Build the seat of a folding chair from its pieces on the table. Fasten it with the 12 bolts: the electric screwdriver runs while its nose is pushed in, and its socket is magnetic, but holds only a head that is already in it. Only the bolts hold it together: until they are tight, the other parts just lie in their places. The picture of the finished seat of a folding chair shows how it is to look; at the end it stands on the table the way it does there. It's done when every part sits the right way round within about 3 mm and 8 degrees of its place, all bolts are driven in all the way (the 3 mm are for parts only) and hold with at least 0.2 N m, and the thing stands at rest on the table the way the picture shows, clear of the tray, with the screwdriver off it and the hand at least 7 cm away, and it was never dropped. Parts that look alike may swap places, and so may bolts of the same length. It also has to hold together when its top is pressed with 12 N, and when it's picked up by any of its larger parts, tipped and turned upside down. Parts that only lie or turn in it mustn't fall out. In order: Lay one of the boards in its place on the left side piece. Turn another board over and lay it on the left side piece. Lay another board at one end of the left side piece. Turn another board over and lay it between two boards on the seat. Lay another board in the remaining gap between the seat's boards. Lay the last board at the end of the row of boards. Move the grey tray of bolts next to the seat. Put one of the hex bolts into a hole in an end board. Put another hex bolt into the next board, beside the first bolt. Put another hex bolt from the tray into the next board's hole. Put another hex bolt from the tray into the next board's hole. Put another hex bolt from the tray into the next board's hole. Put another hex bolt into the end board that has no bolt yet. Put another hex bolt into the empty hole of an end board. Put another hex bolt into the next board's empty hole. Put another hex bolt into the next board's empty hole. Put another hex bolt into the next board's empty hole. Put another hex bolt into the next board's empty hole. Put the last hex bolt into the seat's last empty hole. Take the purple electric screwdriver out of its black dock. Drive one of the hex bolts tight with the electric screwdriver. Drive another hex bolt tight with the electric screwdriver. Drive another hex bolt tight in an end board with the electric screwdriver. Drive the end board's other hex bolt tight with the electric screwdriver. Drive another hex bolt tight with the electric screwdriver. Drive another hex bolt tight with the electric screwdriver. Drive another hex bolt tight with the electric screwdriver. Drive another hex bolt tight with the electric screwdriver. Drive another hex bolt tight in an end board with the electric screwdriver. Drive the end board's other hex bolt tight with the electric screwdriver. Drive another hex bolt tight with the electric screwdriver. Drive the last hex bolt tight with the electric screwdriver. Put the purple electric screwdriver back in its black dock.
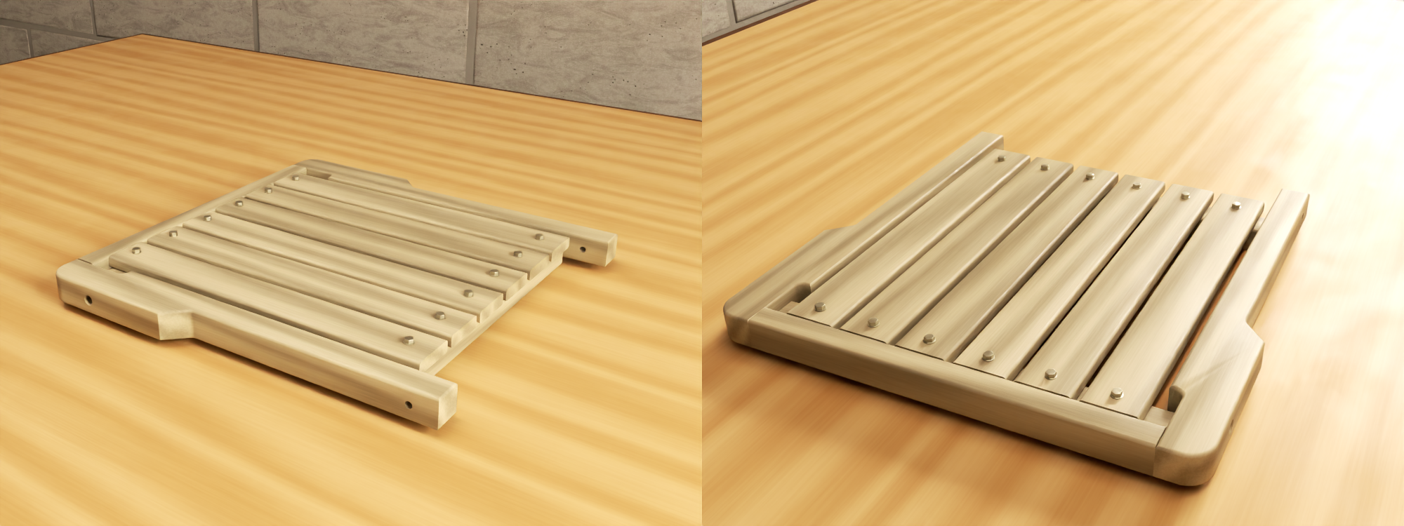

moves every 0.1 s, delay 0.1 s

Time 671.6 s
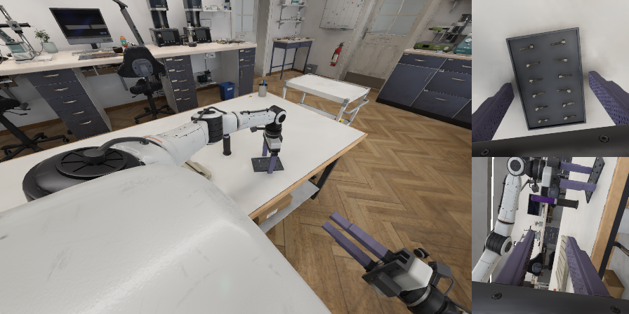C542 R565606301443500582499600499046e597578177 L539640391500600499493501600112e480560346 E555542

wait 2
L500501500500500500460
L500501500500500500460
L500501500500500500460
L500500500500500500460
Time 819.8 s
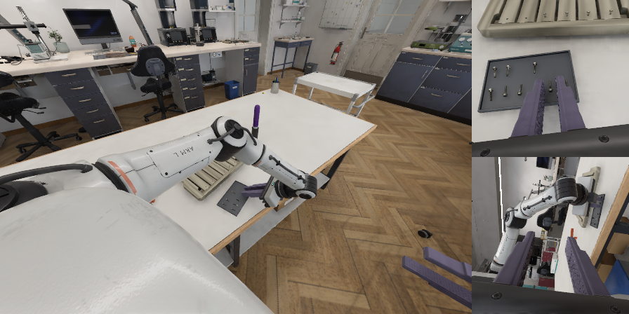C542 R589590273422500563500600499046e617559168 L509641349432563537549502587017e493554324 E538542

L499502500500500499496
hold
hold
L500502500499500500497
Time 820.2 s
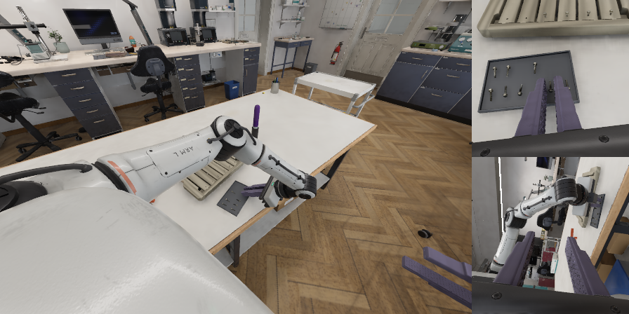C542 R589590273422500563500600499046e617559168 L509641349432564537549501587010e493554324 E538542

hold
L500502500500500499497
hold
hold
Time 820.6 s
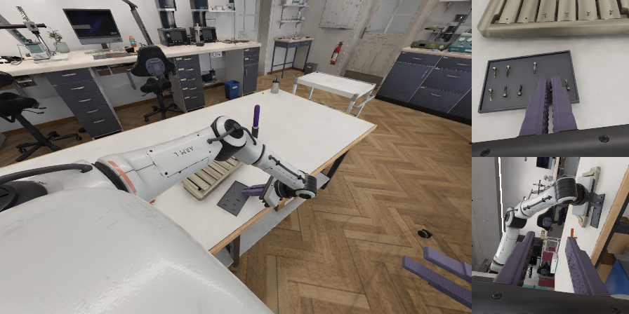C542 R589590273422500563500600499046e617559168 L509641349432564537549501587006e493554324 E538542

hold
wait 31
L499495500499500499500
L497485501498501497500
L490481505494502491500e469469523
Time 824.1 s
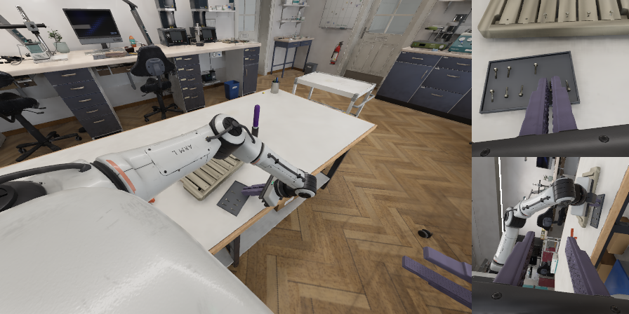C542 R589590273422500563500600499046e617558168 L509639349433565537549502587006e492553324 E538542

L481486509488504483500
L475492510484506478500
L474496509482507476500
L476496509482506476500
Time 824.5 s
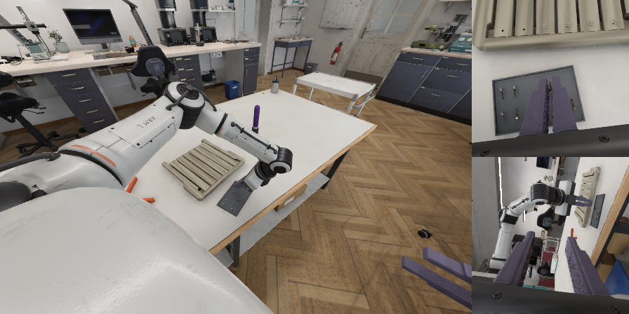C542 R590590273422500563500600499046e617559168 L500634352456586527557503582006e469540336 E538542

L476496509482506477500
L475495508481506477500
L474494507480506478500
L474494508480507478500
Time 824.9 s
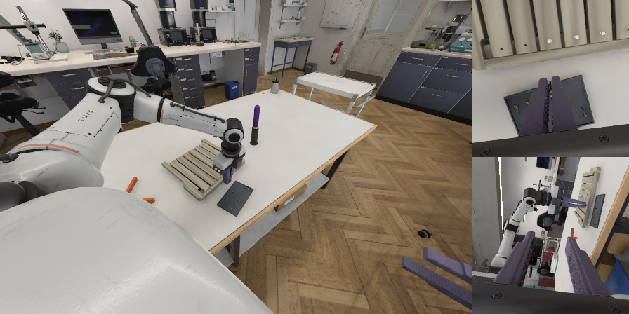C542 R590590273422500563500600499046e617559168 L489632356492600503566503575006e430537336 E538542

L474494508480507479500
L474493508480507480500
L476494507481507481500
L482497505485505484500
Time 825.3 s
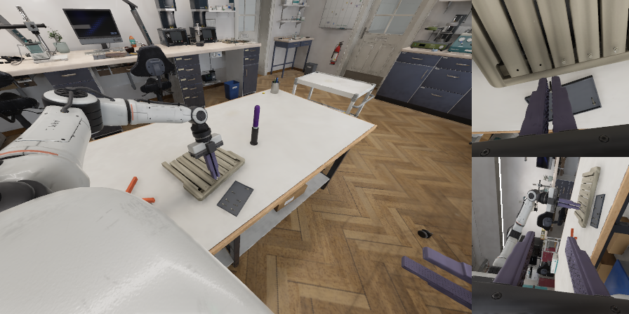C542 R589590273422500563500600499046e617559168 L477629360522593472574503567006e412540329 E538542

L488501503490503489500
L493505501495502494500
L498507500498501498500
L500507500
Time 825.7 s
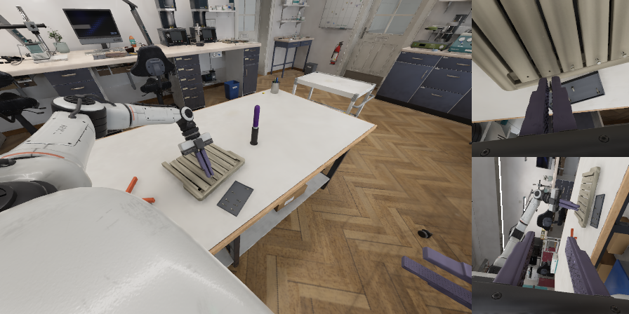C542 R589590273422500563500600499046e617559168 L472630361534585459577500564006e413544329 E538542

L500505500
L500503500
hold
hold
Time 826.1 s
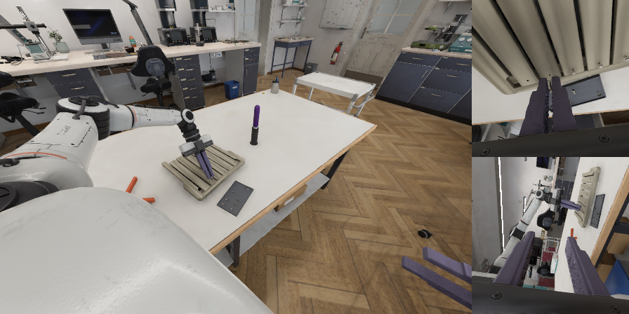C542 R589590273422500563500600499046e617559168 L473632361534585459577501564006e414545329 E538542

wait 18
L500501500
L500505500e504498502
L501507500
L501507500
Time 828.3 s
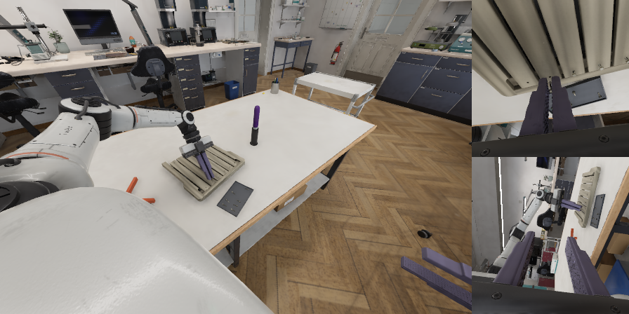C542 R590591273422500563500600499046e617559168 L473634361533585459577501564006e414546330 E538542

L500505500
L500502501
hold
L500501500
L500502500
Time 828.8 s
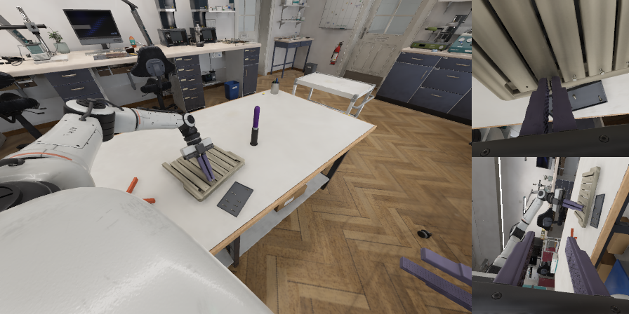C542 R589591273422500563500600499046e617559168 L473636361533585459577501564006e416546330 E538542

hold
L500502500
hold
hold
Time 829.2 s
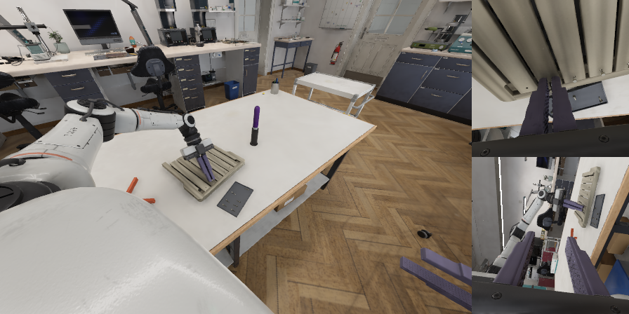C542 R589591273422500563500600499046e617559168 L473637361533585459577501564006e416547330 E538542

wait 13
L500501500
hold
L500501500
L500501500500501500507
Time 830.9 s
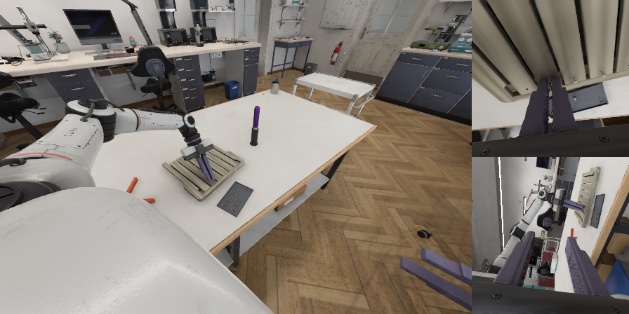C542 R589591273422500563500600499046e617559168 L473637361533585459577501564006e416547330 E538542

hold
L500501500500500500500
hold
hold
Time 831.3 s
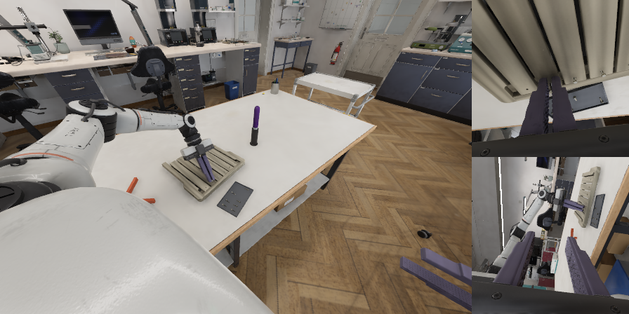C542 R589591273422500563500600499046e617559168 L473637361533585459577501564012e416547331 E538542

hold
hold
hold
hold
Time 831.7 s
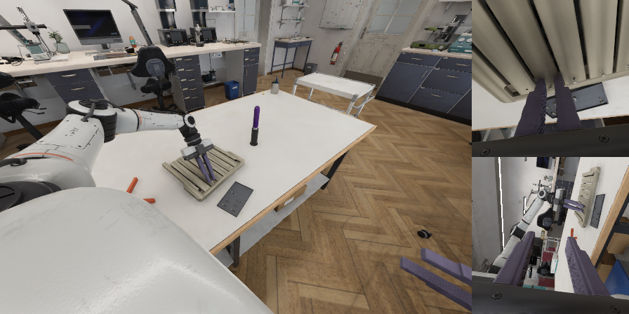C542 R589591273422500563500600499046e617559168 L473637361533585459577501564013e416547330 E538542

hold
hold
hold
hold
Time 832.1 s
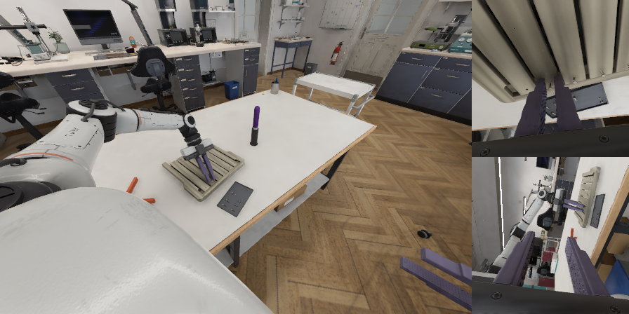C542 R589591273422500563500600499046e617559168 L473637361533585459577501564013e416547330 E538542

hold
hold
hold
hold
L500497499501500501500
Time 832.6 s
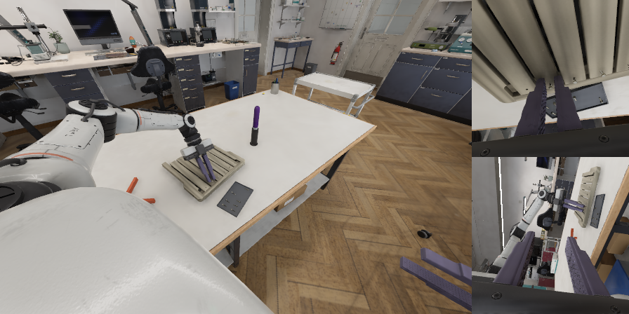C542 R589591273422500563500600499046e617559168 L473637361533585459577501564013e416547330 E538542

L503489499502500502500
L509484499506499506508
L517490497513497513500
L524498495518497518500
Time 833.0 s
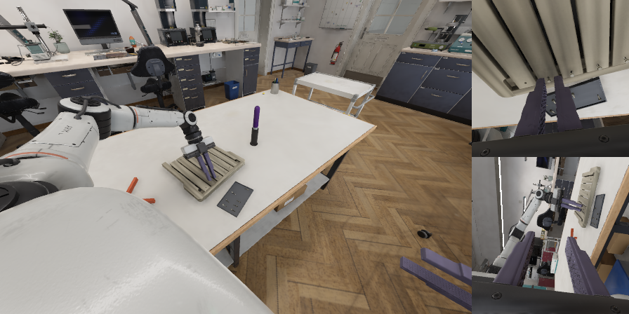C542 R589591273422500563500600499046e617559168 L474633361529588463577501564013e414544329 E538542

L527501496521497519500
L528502496522496520500
L528503496521496520500e545489518
L527502496521496521500
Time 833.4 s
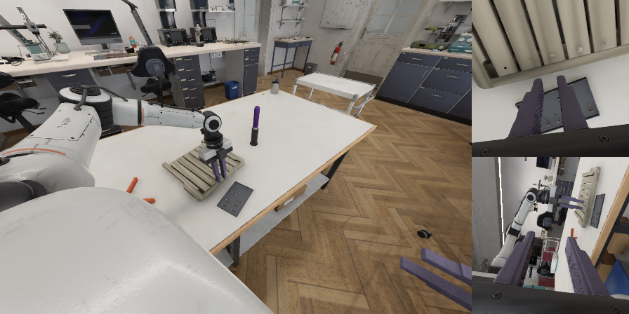C542 R589591273422500562500600499046e617559168 L486633359503600493573503568021e420539333 E538542

L526501496522496521500
L526501494521496521500
L527499494520496522500
L527499494519496522500e588511488
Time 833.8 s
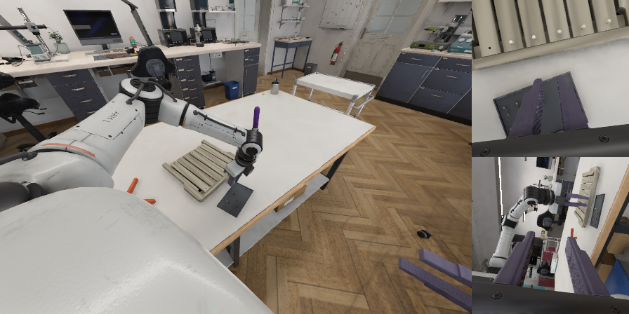C542 R589592273422500562500600499046e617560169 L498635356471593523568503573021e449538339 E538542

L526500493518496520500
L522500494516497517500
L515503494511499512500
L509508497506499507500
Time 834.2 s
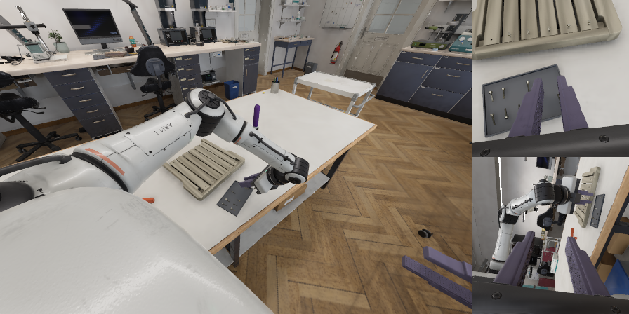C542 R589590273422500563500600499046e617558168 L509632354444570543563502578021e483543331 E538542

L504509499503500503500
L501507500
L500505500
L500504500
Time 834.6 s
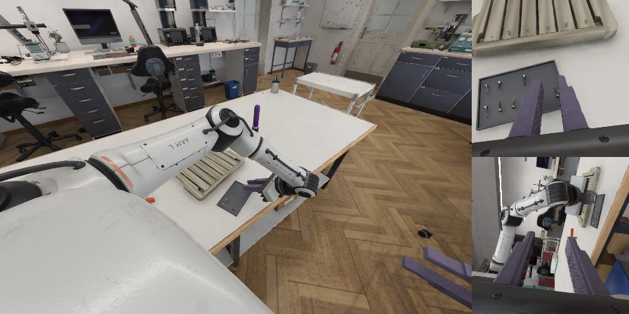C542 R589590273422500563500600499046e617559168 L511635353439563547562502578021e491549326 E538542

hold
hold
hold
hold
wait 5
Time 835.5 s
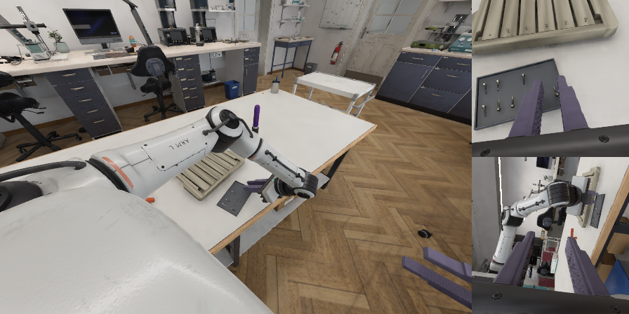C542 R589590273422500563500600499046e617559168 L511636353439564547562502578021e491549326 E538542

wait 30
L500502500500500500505
L500505501
L500508501
L500507500
L500504500
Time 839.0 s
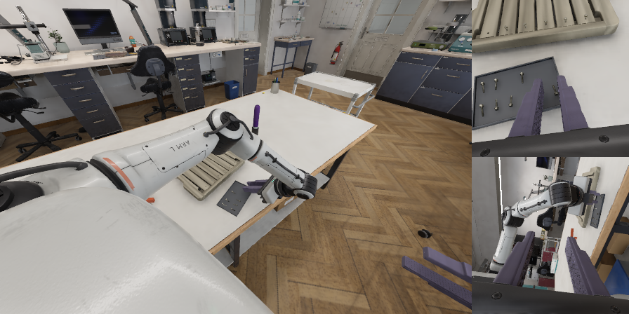C542 R589590273422500563500600499046e617559168 L512638353439564547562502578024e491551325 E538542

L500503500500500500497
hold
L500501500
L500500500500500500505
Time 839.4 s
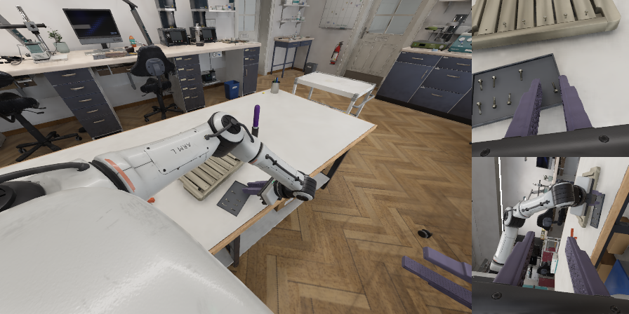C542 R589590273422500563500600499046e617559168 L512640353439564547562502578026e491552325 E538542

hold
L500500500500500500496
hold
L500500500500500500496
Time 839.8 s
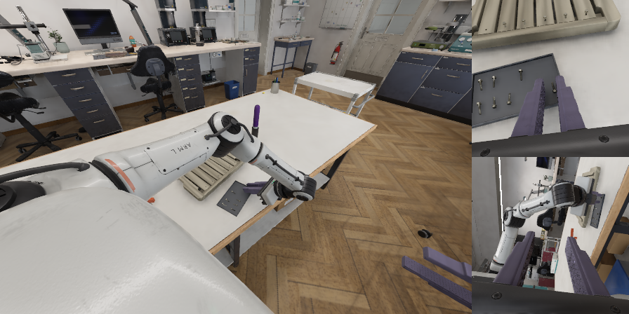C542 R589590273422500563500600499046e617559168 L512640353439564547562502578017e491552325 E538542

hold
L500500500500500500497
hold
hold
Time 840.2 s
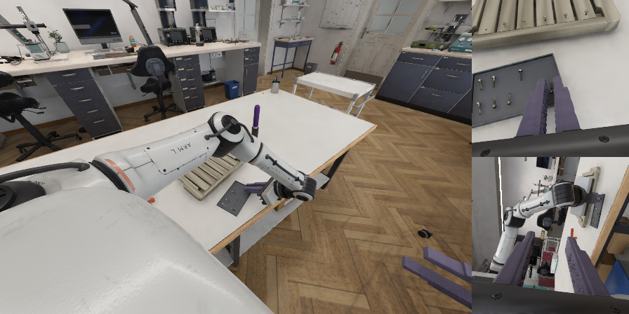C542 R589590273422500563500600499046e617559168 L512640353439564547562502578010e491552325 E538542

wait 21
L500501500500501500500
L500503500500503500500
L500504500500504500500
L500503500500504500500
